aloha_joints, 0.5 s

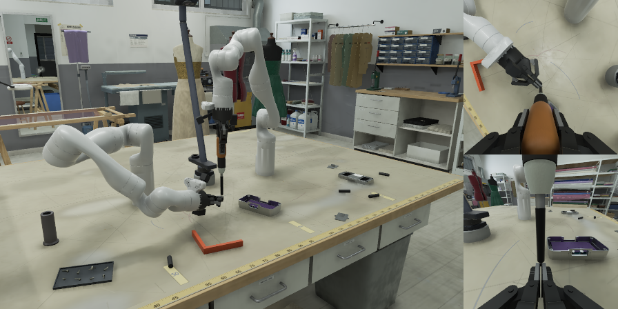R joints -50 83 -50 116 -10 42 131, 330 -143 63, -28 92 -27, 96 29 0, 1. L joints 68 30 15 75 -10 75 -115, 322 -120 264, -1 -3 -100, -89 45 0, 36. Camera 1424 -866 599, -78 56 -27, 58 81 0
[1.181, 0.526, 0.268, 1.306, -0.166, 1.311, -2.016, 0.42, -0.876, 1.453, -0.869, 2.019, -0.167, 0.725, 2.294, 0.02]

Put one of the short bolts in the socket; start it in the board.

[1.234, 0.526, 0.352, 1.312, -0.202, 1.310, -2.348, 0.24, -0.876, 1.454, -0.870, 2.019, -0.168, 0.727, 2.294, 0.00]
